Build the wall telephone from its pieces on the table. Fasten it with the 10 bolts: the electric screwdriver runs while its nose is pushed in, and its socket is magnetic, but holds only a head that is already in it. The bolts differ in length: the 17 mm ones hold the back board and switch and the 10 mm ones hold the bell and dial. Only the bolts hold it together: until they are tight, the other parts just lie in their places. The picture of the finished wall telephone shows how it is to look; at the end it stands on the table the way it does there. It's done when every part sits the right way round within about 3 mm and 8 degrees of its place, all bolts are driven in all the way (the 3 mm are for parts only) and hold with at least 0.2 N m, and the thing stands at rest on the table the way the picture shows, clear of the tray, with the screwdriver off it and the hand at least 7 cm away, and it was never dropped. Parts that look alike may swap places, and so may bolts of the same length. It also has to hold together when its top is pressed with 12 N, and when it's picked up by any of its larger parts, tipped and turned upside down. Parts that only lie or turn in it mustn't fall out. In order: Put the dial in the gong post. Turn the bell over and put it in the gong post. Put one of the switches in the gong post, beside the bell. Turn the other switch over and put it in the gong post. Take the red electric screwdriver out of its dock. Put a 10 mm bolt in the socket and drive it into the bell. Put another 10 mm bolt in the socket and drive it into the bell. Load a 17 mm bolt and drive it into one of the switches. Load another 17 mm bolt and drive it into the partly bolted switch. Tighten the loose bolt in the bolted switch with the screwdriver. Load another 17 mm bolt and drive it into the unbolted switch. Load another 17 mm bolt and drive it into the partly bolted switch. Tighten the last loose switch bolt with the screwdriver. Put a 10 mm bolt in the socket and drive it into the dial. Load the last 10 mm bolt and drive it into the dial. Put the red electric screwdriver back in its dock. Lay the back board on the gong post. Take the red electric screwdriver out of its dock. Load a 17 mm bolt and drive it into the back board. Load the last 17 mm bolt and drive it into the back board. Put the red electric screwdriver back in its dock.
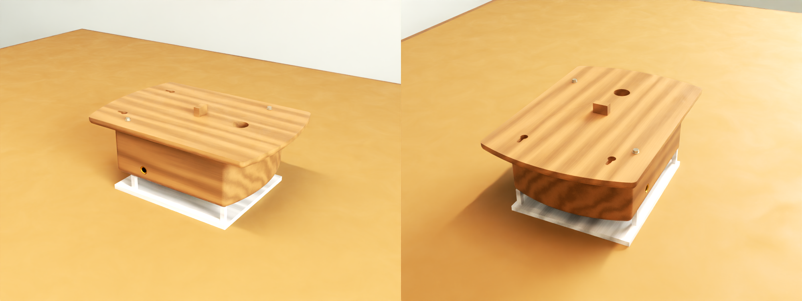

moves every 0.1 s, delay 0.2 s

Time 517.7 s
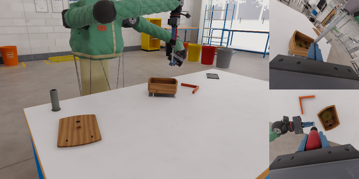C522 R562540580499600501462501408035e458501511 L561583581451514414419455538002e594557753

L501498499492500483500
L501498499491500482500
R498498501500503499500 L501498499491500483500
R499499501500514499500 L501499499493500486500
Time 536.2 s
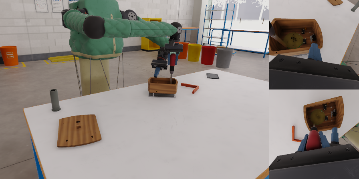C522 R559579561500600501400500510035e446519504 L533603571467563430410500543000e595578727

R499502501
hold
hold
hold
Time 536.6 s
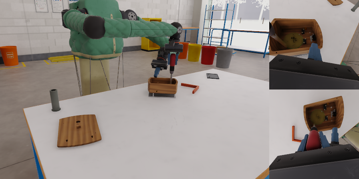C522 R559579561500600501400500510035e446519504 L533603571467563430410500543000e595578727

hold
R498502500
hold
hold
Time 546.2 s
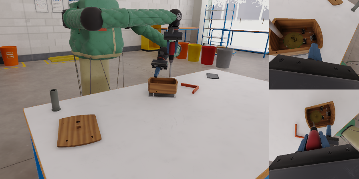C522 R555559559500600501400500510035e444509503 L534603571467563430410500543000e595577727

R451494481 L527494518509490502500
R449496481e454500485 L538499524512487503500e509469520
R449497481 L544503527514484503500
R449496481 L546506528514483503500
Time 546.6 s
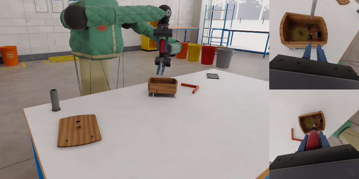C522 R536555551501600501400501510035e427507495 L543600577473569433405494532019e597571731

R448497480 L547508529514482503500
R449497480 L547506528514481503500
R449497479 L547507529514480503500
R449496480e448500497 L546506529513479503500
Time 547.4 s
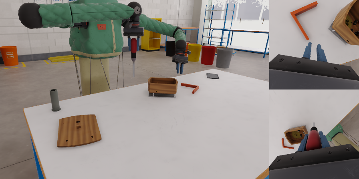C522 R493553533501600501400501510035e379507488 L585606602496590457407481469019e600540750

R450497480e447500510 L546504528510476503500
R450497481 L546504529509475503500
R450495482 L545504529509475503500
R450494482 L545504529509475503500
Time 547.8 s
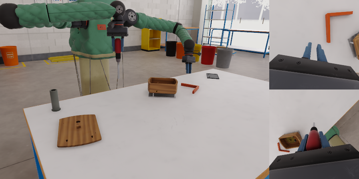C522 R471553524501600501400501510035e353507491 L606609615503596471426483435019e600531754

R450496481 L545505528508475503500
R451496481e452500522 L545505528507475502500
R450496481 L545505528506473503500e501504498
R450495480 L545504528506472503500
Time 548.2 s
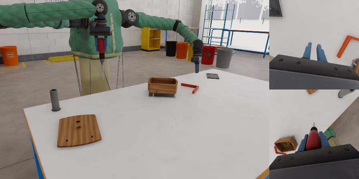C522 R450551516501600501400501510035e328508499 L626612628506599485457489411019e600525757

R451494480 L544502528506473502500
R450496480 L543506528505473503500
R450495481 L540506526504474503500
R450496481 L535508523503477502500
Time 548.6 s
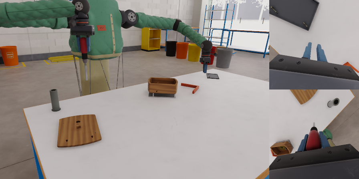C522 R428550507501600501400501510035e306508511 L646614641505600496498496400019e600523757

R450497481 L526510518503482501500
R450497481 L516512512502488501500
R454499482 L507511505501494500500
R460502485 L502508502
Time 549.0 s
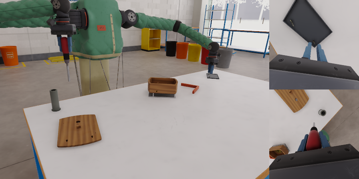C522 R407549498501600501400500510035e288509526 L661619651502600501530500405019e600526756

R470507489 L500504500
R480510492
R490509496
R496507499
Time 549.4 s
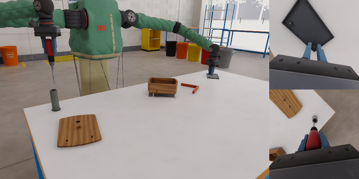C522 R392551491501600501400500510035e277510538 L662623652502600502533501406019e600529755

R499503501
hold
hold
R499498501
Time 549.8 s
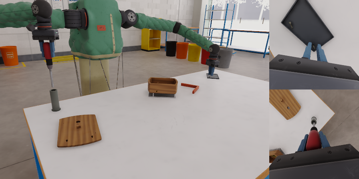C522 R390555491500600501400500510035e275510540 L662623651502600502533501405019e600529755

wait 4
R499498501499500500500
hold
hold
R499498500
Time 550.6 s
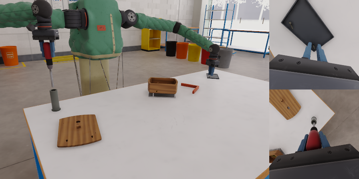C522 R390555491500600501400500510035e275510540 L662623651502600502533501405019e600529755

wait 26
L499499501
R499499501 L499502501
R499501501 L499506501
R499503500 L499508501
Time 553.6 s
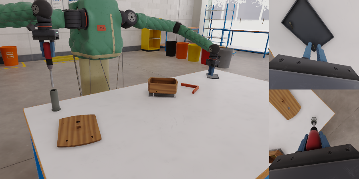C522 R390555491500600500400500510035e275510540 L662623651502600502533501405019e600529755

R499505500 L499508501
R499508501 L499506501
R499511501 L499503501
R499515501
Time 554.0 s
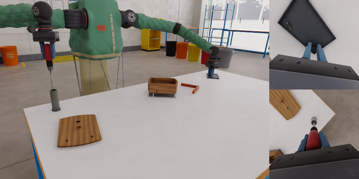C522 R390557491500600500400500510035e275510540 L662627651502600501533501405019e600531755

R499520500
R499526500
R499530501
R499531501
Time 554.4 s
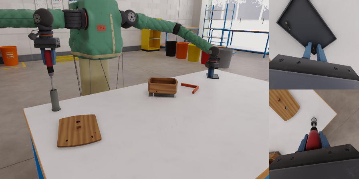C522 R390566491500600500400500510035e275511540 L662627651502600501533501405019e600532755

R499531501
R499524501
R499515501
R499508501
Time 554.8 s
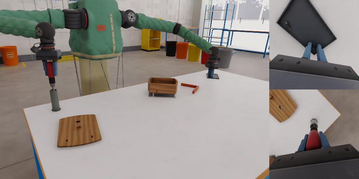C522 R390580491500600501400500510035e275512539 L662627651502600501533501405019e600532755

R499504501
R499501501
hold
hold
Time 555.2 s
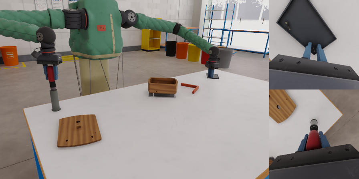C522 R390584491500600500400500510035e276513539 L662627651502600501533501405019e600532755

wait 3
L499500501500500499481
R499500501
R499502501 L499500501500500500500
R500502500
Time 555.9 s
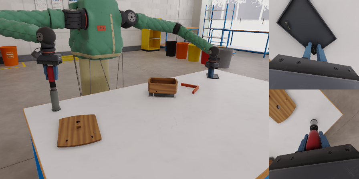C522 R390584491500600500400500510035e276513539 L662627651503600501533500405019e600532755

R500502500500500500527
R500501501
hold
hold
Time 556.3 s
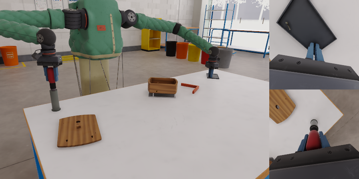C522 R390586491500600501400500510041e276513539 L662627651502600501533501406006e600532755

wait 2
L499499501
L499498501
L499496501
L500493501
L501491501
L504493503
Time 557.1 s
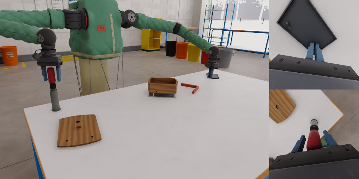C522 R391586491500600501400500510062e276513538 L662627652502600501533501405006e600531755

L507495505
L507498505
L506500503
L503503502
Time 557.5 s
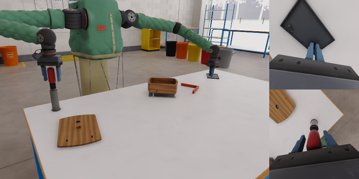C522 R391586491500600500400500510062e276513539 L664625653502600501533501405007e600530755

L501503501
L500502501
L499501500500500500514
L499500500500500500513
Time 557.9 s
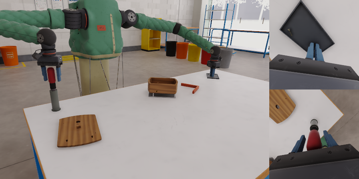C522 R391586491500600500400500510062e276513539 L666627654502600501533501405006e600531755

L499499501
hold
hold
hold
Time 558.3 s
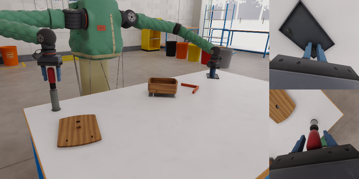C522 R391586491500600500400500510062e276513539 L666627654502600501533501405019e600532754

L499498500
L499494500
L499490501
L499486501
L498486501
L498491500
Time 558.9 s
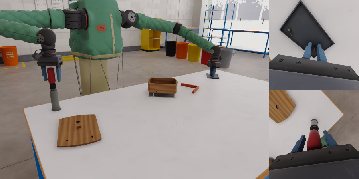C522 R391586491500600501400500510062e276513539 L666626654502600501533501405019e600531755

L499496500
hold
hold
hold
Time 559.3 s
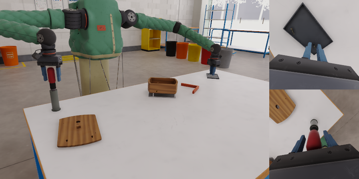C522 R391586491500600500400500510062e276513539 L666622654502600501533501405019e600529755

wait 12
L499497500500499500500
L498496500500497500493
L497495499500492500500
L496495498500487500500
L494497497500482500500
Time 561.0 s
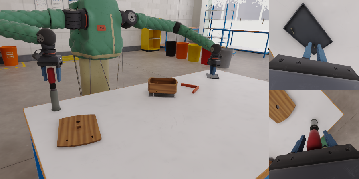C522 R391586491500600500400500510062e276513539 L666622654502600502535501406016e600529755

L492499496500477500500
L492500496500477500500
L494500496500480500500
L496501498500486500500
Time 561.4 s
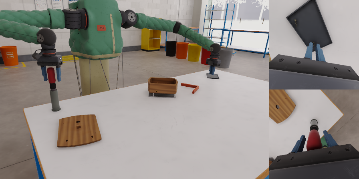C522 R391586491500600500400500510062e276513539 L663621652501600502558501419012e600529755

L497501499500492500500
hold
L498498500500499500500
hold
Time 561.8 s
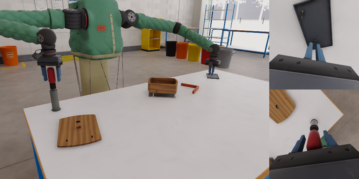C522 R391586491500600500400500510062e276513539 L662622651501600502575501434012e600530755

hold
hold
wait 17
L499500501500501500500
L499505501500502500500
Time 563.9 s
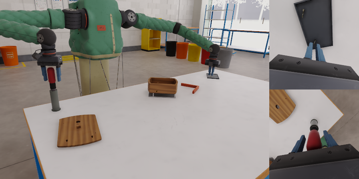C522 R391586491500600500400500510062e276513539 L662622651501600502576501435012e600531755

L499508500500502500500
L499508500500502500500
L499506500500502500500
L499504500
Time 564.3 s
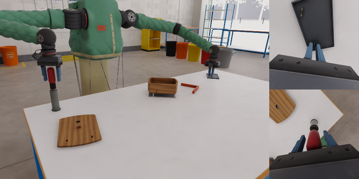C522 R391586491500600500400500510062e276513539 L662625651501600502574501433012e600532754

L499502501
hold
hold
hold
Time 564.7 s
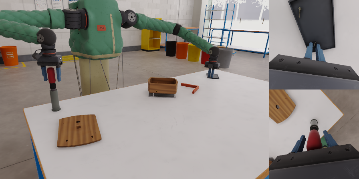C522 R391586491500600500400500510062e276513539 L662627651501600502573501432012e600534754

hold
hold
L500499500500500500488
hold
L499499501
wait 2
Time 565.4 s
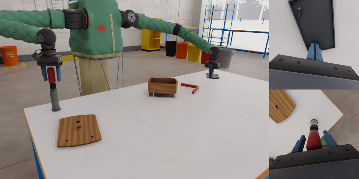C522 R391586491500600501400500510062e276513539 L662627651501600502573501432002e600534754

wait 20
R499497501 L499497501
R498493501 L499493500
R498485500 L499486500
R499476500 L500479501
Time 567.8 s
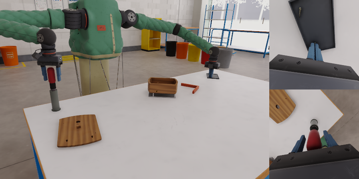C522 R391585491500600500400500510062e276513539 L662627651501600502573501432002e600533754

R499467501 L500478501
R499460500 L499482500
R501460498500503500466 L498489500
R504467495500507500500 L499494501
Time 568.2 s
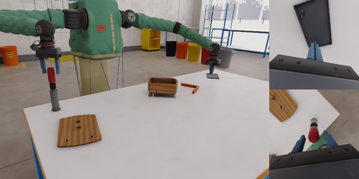C522 R390574491500600500400500510062e275512540 L662620651501600502573501432002e600530755

R509478490500512500500
R513490484500518500500e517499480
R516498479500522500500
R518504477500523499500
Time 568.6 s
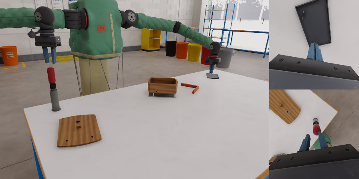C522 R394562488500600500403500524028e277511537 L662618651501600502573501432002e600528755

R518508478500523499500e523502475 L498499500
R518509478500523500500
R519511477500522500500
R520515476499520500500e526504476
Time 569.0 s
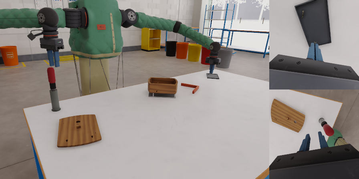C522 R402564478501600501417500556028e285511528 L662618650501600502573501432002e600528755

R520516475499518500500 Le501509498
R519519476500517499500e526505478
R518522476500515499500
R520522475499514500500
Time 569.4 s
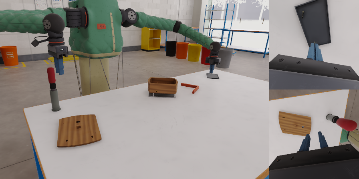C522 R412572467500600501437500578028e296514519 L662618651501600502573501432002e600527755

R519529478499513500500
R519530477499511499500e529509480
R519533477499510500500
R519534476499509500500
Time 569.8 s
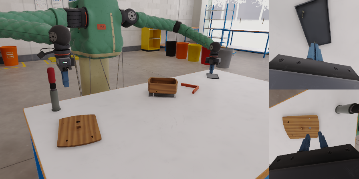C522 R421583457501600500455500589028e306516511 L662618650501600502573501432002e600527755

R518534477500507499500
R517539478500505499500
R516538480499503500500
R513535484499502500500
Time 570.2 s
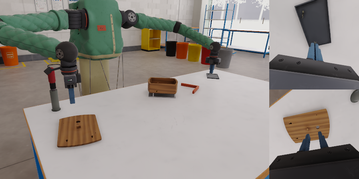C522 R431598446501600501467500594028e318521504 L662618650501600502573501432002e600528756

R508532489
R503526494e517510494
R501520498
R500512500
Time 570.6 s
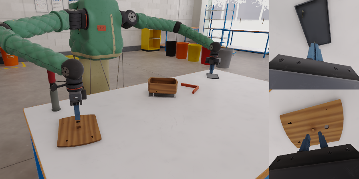C522 R436614440501600500469500595028e328528500 L662618650501600502573501432002e600528756

R498506501
R498501500500501499500
hold
R499499500500500500500
